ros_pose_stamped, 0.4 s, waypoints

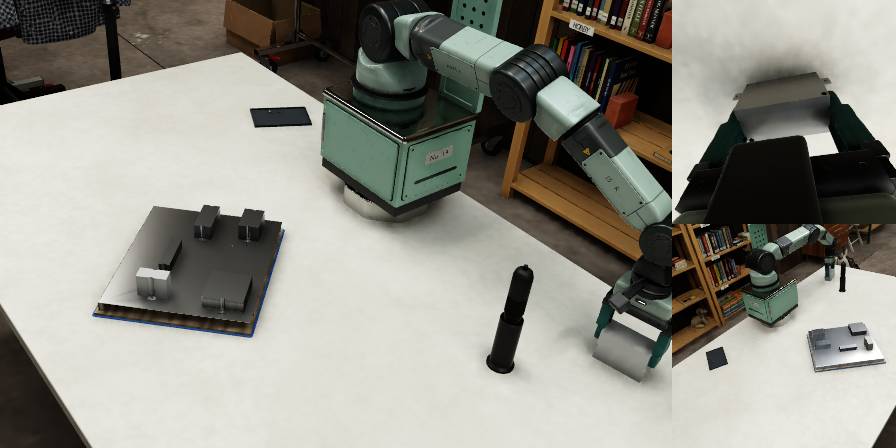R 1 620 807, 1 0 -100, -17 98 0, 87. Camera 1040 1033 1687, -54 -62 -57, -78 62 7
pose: {position: {x: 0.0010, y: 0.6204, z: 0.8074}, orientation: {x: -0.087, y: 0.996, z: 0.000, w: 0.003}}
gripper: {position: 0.0872}

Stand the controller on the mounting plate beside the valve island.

pose: {position: {x: 0.0011, y: 0.6202, z: 0.8104}, orientation: {x: -0.087, y: 0.996, z: 0.001, w: 0.003}}
gripper: {position: 0.0772}
